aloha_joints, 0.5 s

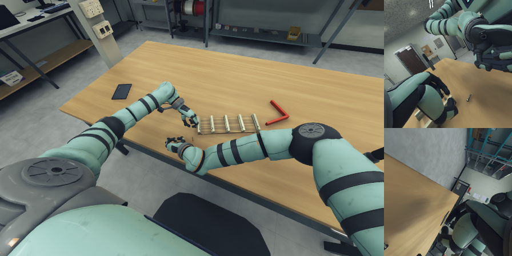R joints 89 3 -107 92 1 -51 43, 377 244 68, 83 38 -42, -46 88 -11, 4, tips 15 27 91, 15 52 92, 5 36 62. L joints 43 44 -32 69 145 -105 -42, 465 205 47, -29 -29 -91, 2 95 -31, 3, tips 15 -28 90, 16 -51 91, 5 -37 62. Torso joints 228. Base. Head 23 48. Camera 139 33 580, 50 26 -83, 39 -92 -6
[0.749, 0.768, -0.551, 1.201, 2.532, -1.836, -0.725, 0.04, 0.015, -0.028, 0.090, 0.016, -0.051, 0.091, 0.005, -0.037, 0.062, 1.556, 0.045, -1.862, 1.601, 0.016, -0.884, 0.743, 0.05, 0.015, 0.027, 0.091, 0.015, 0.052, 0.092, 0.005, 0.036, 0.062, 0.228, 0.000, 0.000, 0.000, 0.404, 0.838]

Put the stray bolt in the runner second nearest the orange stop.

[0.669, 0.846, -0.544, 1.425, 2.320, -1.574, -0.511, 0.04, 0.015, -0.028, 0.090, 0.015, -0.051, 0.091, 0.005, -0.037, 0.062, 1.555, 0.045, -1.862, 1.601, 0.016, -0.884, 0.744, 0.05, 0.015, 0.027, 0.091, 0.015, 0.052, 0.092, 0.005, 0.036, 0.062, 0.228, 0.000, 0.000, 0.000, 0.403, 0.838]
